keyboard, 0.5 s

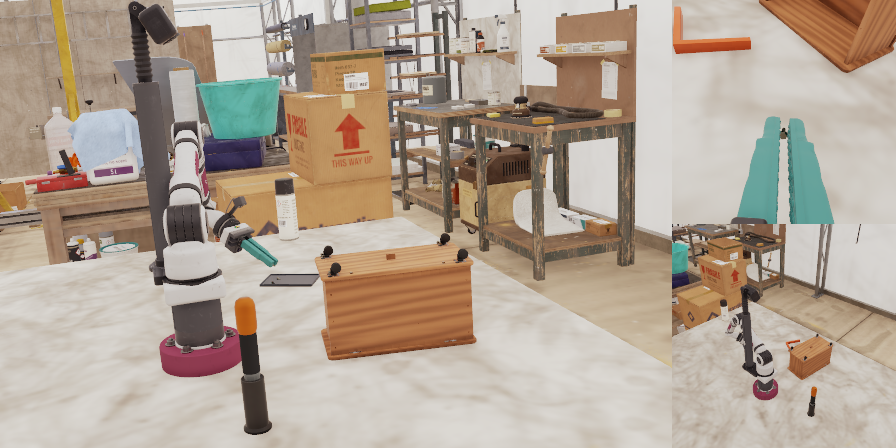R -202 496 1799, 72 50 -49, -54 -5 -84, 6. Camera 608, -2 22 97, 100 8 0

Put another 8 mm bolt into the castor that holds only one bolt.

> d24 r86 s76 i6 e20 j11 x6
